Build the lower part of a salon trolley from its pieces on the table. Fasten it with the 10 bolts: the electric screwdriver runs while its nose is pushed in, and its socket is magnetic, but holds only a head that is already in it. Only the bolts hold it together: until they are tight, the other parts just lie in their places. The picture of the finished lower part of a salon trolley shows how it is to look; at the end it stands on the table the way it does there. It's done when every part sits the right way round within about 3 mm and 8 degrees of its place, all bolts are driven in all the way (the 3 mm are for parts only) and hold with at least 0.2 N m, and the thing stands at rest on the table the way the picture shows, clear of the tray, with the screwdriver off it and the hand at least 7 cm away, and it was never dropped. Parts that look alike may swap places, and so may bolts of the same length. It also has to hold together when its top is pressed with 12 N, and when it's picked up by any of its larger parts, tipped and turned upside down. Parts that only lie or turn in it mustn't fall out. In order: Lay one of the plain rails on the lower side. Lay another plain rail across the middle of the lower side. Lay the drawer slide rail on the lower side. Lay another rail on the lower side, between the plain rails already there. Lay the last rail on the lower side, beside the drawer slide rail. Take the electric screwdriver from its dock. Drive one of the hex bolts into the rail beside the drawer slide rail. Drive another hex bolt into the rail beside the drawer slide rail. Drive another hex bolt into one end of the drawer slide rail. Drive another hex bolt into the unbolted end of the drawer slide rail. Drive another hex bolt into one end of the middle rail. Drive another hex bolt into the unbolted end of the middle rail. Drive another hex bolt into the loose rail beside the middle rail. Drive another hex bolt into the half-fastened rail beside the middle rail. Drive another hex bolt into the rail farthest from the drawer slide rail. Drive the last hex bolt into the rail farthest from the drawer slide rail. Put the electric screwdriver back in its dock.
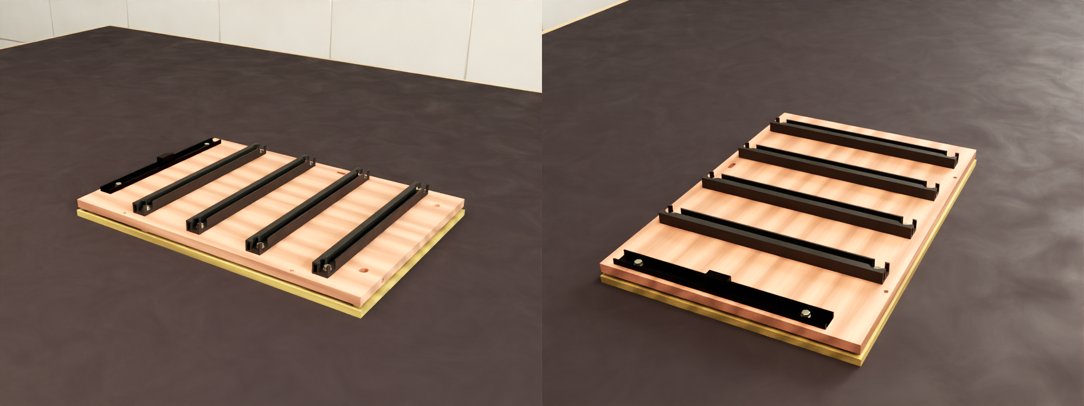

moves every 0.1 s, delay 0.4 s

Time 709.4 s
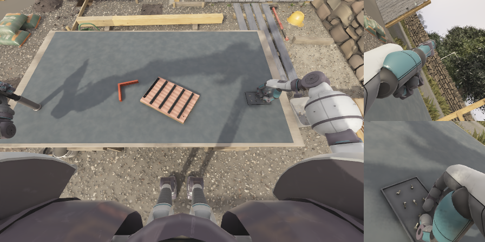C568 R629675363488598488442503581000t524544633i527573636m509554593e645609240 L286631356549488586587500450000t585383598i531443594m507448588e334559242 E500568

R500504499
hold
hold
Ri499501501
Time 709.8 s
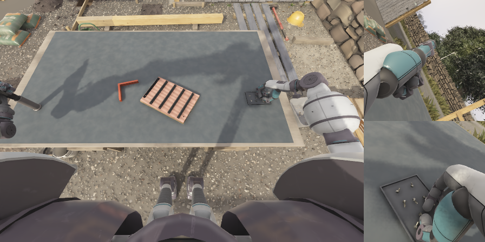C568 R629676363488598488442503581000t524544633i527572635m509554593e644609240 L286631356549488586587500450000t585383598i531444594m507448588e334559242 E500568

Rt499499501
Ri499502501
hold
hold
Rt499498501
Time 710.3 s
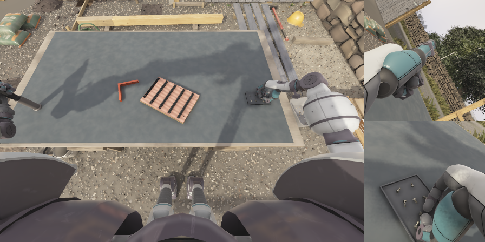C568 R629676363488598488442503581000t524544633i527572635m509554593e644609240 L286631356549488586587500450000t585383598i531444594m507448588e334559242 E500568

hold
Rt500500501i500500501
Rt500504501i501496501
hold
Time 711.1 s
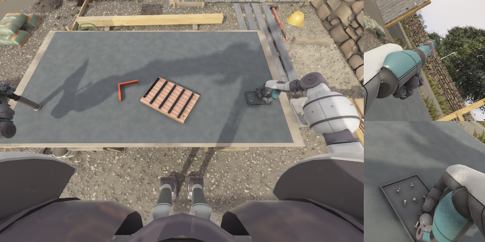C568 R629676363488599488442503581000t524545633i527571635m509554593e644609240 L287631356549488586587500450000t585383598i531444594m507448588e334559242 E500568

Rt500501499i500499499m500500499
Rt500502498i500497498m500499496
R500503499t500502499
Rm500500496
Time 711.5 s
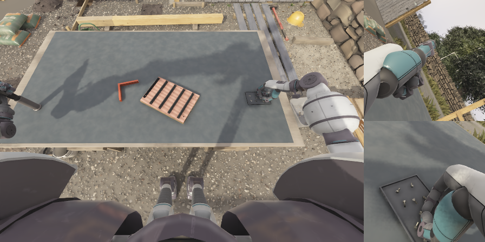C568 R629676364488598488442502581000t524549633i528566635m509554593e644610240 L287631356549488586587500450000t585383598i531444594m507448588e334559242 E500568

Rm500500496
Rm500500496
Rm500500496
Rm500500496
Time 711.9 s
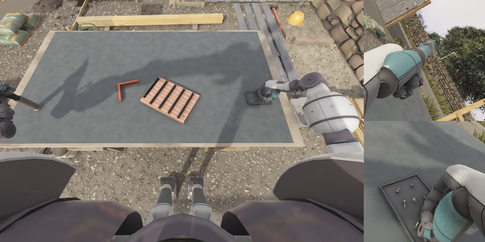C568 R629676363487598488442503581000t524549632i528566634m509554589e644610240 L286631356549488586587500450000t585383598i531444594m507448588e334559242 E500568

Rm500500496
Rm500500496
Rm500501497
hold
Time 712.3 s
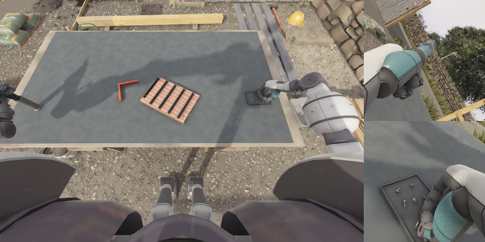C568 R629676363488598488442503581000t524549632i528566634m509554585e644610240 L286631356549488586587500450000t585383598i531444594m507448588e334559242 E500568

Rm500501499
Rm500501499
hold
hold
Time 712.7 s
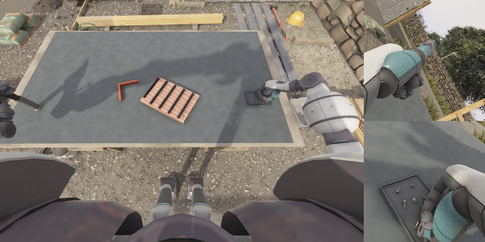C568 R629676363488598488442503581000t524549632i528566634m509555580e644610240 L286631356549488586587500450000t585383598i531444594m507448588e334559242 E500568

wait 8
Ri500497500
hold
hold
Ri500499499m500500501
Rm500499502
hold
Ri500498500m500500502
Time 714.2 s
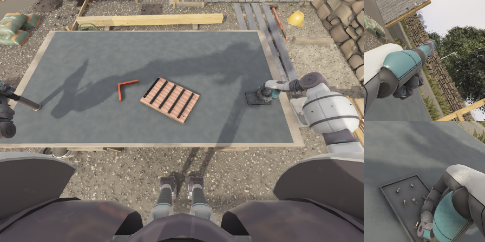C568 R629676364488598488442502581000t524549632i528565635m509556579e644610240 L286631356549488586587500450000t585383598i531444594m507448588e334559242 E500568

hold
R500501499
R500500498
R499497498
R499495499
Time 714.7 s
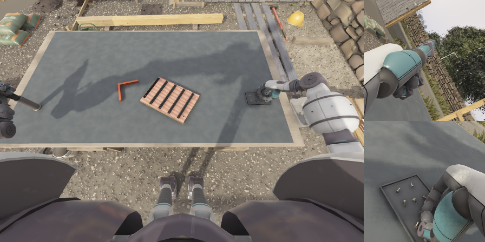C568 R629676363488598488442503581000t524549632i528566634m509555581e644610240 L286631356549488586587500450000t585383598i531444594m507448588e334559242 E500568

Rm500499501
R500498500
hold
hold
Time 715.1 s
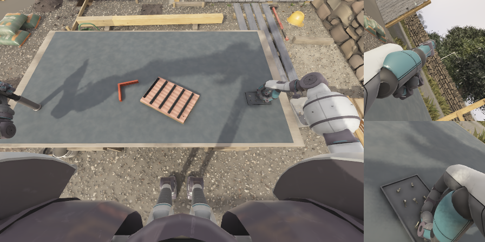C568 R629676363488598488442503581000t524549633i528565635m509556581e644609240 L286631356549489586587500450000t585383598i531444594m507448588e334559241 E500568

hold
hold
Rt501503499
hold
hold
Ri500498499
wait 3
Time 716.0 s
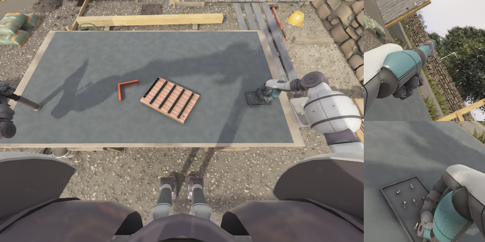C568 R629675363488598488442503581000t524549633i528565635m509555582e644609240 L286631356549488586587500450000t585383598i531444594m507448588e334559241 E500568

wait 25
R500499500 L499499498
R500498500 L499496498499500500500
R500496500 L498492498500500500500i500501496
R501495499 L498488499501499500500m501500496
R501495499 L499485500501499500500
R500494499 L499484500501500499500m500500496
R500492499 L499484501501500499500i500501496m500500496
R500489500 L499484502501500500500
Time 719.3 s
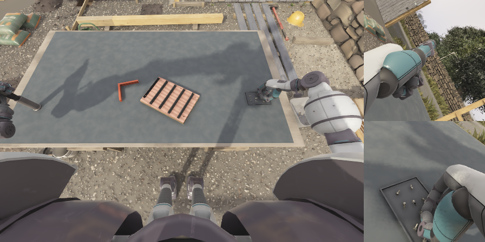C568 R629674363488598488442503581000t524549633i528565635m509555582e645609240 L287629356549487586587500450000t585383598i531444593m507448587e334558241 E500568

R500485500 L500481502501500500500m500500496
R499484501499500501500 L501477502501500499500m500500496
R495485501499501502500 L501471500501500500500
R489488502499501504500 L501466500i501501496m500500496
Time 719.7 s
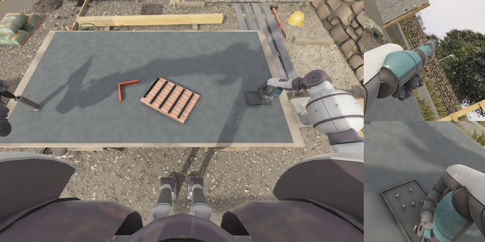C568 R629671363488598488442503581000t524549633i528565635m509555582e646608239 L286623357548484586587500451000t586383598i531445592m507450585e333554239 E500568

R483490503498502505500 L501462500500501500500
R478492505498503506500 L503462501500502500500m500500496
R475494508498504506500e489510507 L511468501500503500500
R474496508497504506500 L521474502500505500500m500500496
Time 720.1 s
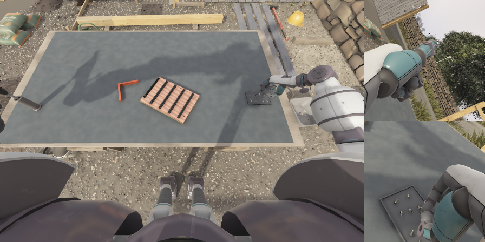C568 R628665363486598487442503582000t524549633i528565635m509555582e648606240 L286613357548482586587500451000t586383598i531446592m507451583e331548236 E500568

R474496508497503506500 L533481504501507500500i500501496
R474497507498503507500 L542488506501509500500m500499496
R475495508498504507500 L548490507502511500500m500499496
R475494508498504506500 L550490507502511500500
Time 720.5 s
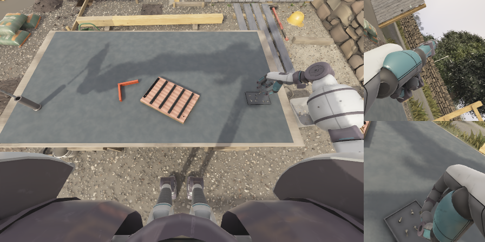C568 R618661366477596485446500584000t524549633i528565635m509555582e644609243 L289597358550481584586500449000t587384598i532447591m507452582e330535229 E500568

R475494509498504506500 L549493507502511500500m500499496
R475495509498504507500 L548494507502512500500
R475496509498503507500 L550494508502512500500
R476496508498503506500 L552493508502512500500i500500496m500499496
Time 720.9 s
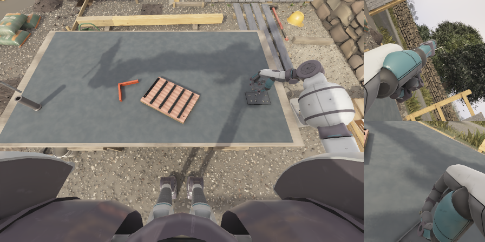C568 R608659369468593483450499587000t524549633i528565635m509555582e641612245 L305592360559479578580500440000t587384598i532447590m507452581e329533227 E500568

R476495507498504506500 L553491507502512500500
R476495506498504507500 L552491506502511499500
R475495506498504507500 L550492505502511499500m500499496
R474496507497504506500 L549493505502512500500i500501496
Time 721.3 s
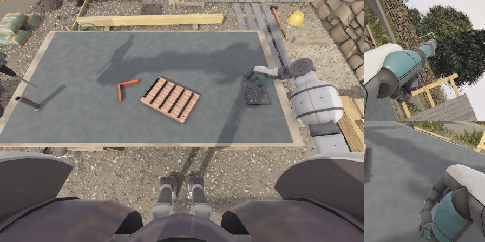C568 R595656373458589481455497589000t524549633i528565635m509555582e635616249 L329589363571475565568502427000t587384598i532447590m507453580e330533228 E500568

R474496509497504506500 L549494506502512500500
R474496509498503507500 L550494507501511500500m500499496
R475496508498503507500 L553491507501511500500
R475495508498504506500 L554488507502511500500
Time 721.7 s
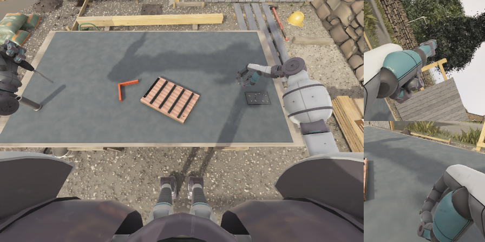C568 R584654376449584481461497592000t524549633i528565635m509555582e630620252 L352585365580472552555503417000t587384598i532448590m507453579e329535230 E500568

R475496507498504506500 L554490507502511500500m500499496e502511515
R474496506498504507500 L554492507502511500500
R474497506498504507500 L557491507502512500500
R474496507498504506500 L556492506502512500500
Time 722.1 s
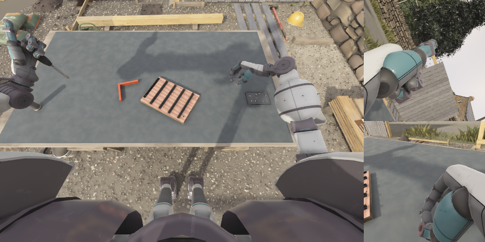C568 R573652380440578480466497594000t524549633i528565635m509555582e625624255 L374581368587470538541505409000t587384598i531448589m507454579e330539233 E500568

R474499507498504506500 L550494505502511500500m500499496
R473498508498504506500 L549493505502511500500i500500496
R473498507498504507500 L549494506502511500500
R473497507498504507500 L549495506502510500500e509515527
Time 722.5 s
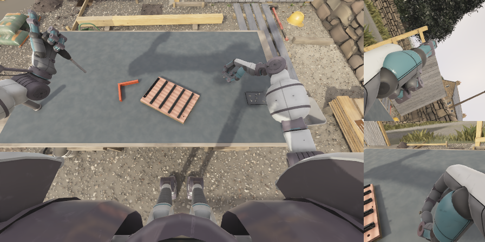C568 R561650382432571481471497596000t524549633i528565635m509555582e619627256 L397578370592467523526507404000t587384598i531448589m507454578e331545241 E500568

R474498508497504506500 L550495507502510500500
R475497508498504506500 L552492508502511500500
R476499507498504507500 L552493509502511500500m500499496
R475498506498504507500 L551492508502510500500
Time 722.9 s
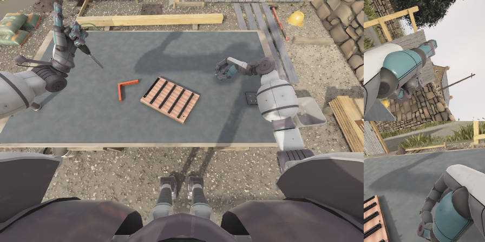C568 R551649385426565483476498597000t524549633i528565635m509555582e613630258 L416575371594466508512510401000t587384598i531449589m507454578e333550248 E500568

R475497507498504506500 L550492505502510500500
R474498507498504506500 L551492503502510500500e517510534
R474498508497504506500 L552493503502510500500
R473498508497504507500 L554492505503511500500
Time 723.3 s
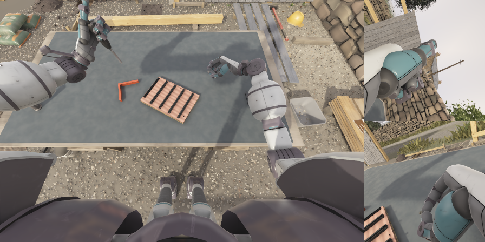C568 R539648389419556485482500598000t524549633i528565635m509555582e606634260 L437573374593464492497513401000t587384598i531449589m507454578e338558261 E500568

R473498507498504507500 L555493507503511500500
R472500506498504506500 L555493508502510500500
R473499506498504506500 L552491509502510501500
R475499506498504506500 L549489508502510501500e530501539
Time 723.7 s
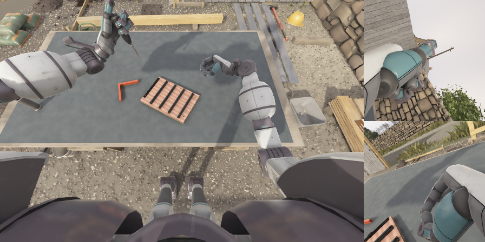C568 R528646392413548487487503599000t524549633i528565635m509555582e598637261 L459570376590463477482516403000t587384598i531449589m507454578e346563275 E500568

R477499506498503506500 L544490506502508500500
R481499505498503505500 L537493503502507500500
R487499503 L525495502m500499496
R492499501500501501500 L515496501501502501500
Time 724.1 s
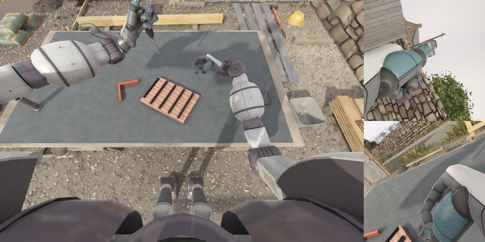C568 R515645395408538491492505600000t524550633i528565635m509555582e586640263 L485566379584464459465520409000t587384598i531449588m507454578e361568297 E500568

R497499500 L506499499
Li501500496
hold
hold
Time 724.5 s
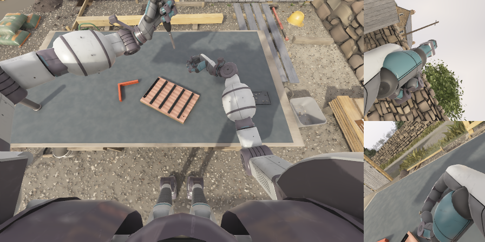C568 R508645397406533493495507600000t524550633i528565635m509555582e582641263 L498563380580464452457522412000t587384598i531449588m507454578e368569304 E500568

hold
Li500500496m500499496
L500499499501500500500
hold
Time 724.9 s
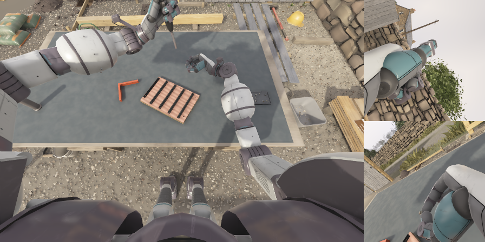C568 R507645397406532493496507600000t524550633i528565635m509555582e581641263 L499563380580464451456522413000t587384598i532449588m507454577e369569305 E500568

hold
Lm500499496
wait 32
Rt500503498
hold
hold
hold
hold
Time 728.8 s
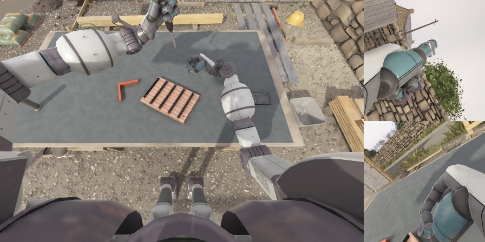C568 R507645397406533493496507600000t524550633i528565635m509555582e581641263 L499563380579464451456522413000t587384598i532449588m507455577e369569305 E500568

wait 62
Lm500499496
hold
hold
Li500500496
hold
hold
Lm500499496
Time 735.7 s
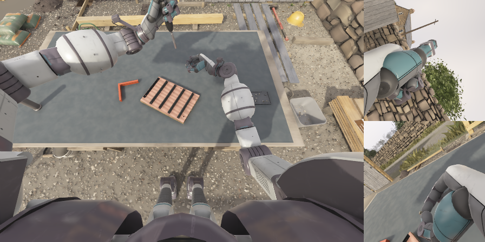C568 R507645397406532493496507600000t524550633i528565635m509555582e581641263 L499563380579464451456522413000t587384598i532449588m507455577e369569305 E500568

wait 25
L501501500
L503505502500498500500
L506511503499494499500e504511498
L510519506498490497500
L513526508497487496500
L515532510496485495500m500499496
L516533510496484495500
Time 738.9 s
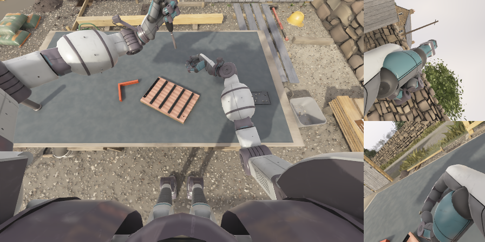C568 R507645397406533493496507600000t524550633i528565635m509555582e581641263 L500564380580464452457522412000t587384598i531449588m507455576e370570305 E500568

L515532508497486496500
L512529506498490497500
L509523504498494498500m500499496
L506516502499497499500
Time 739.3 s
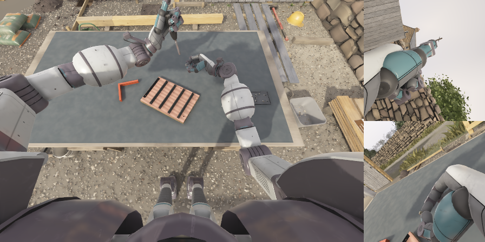C568 R507645397406533493496507600000t524550633i528565635m509555582e581641263 L506576385585457470477520405000t587384598i531449588m507455576e377589300 E500568

L504509500
L502505500
hold
hold
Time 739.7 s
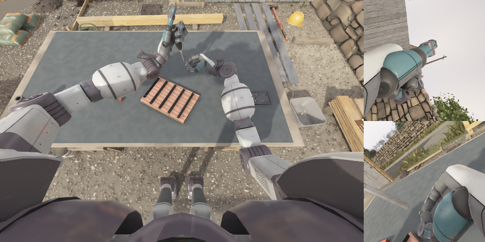C568 R507645397406533493496507600000t524550633i528565635m509555582e581641263 L510587388586452482490518402000t587384598i531449588m507455576e383600297 E500568

hold
hold
hold
hold
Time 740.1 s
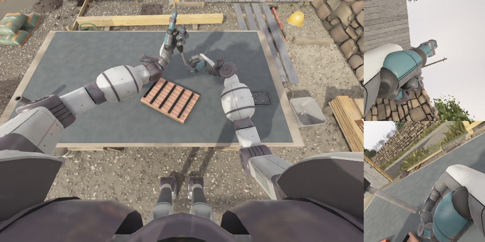C568 R507645397406532493496507600000t524550633i528565635m509555582e581641263 L511589389586452483490518402000t587384598i531449588m507455576e384601297 E500568

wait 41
L500501500
L501503500
L502505500
hold
L501501500
L501501501m500499496
hold
L501501500
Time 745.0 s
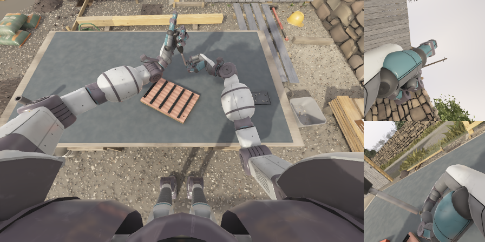C568 R507645397406533493496507600000t524550633i528565635m509555582e581641263 L511591389586452483490518402000t587384598i531449588m507455576e385601297 E500568

hold
Li500500496
L500501500
Lm500499495
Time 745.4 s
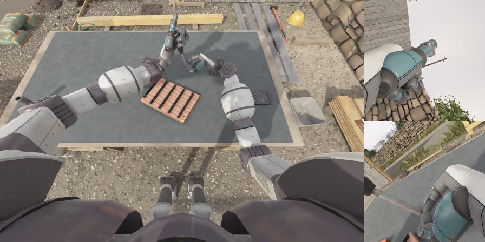C568 R507645397406533493496507600000t524550633i528565635m509555582e581641263 L512592389586452483490518402000t587384598i531449588m507455576e385601297 E500568

L500501499
hold
hold
hold
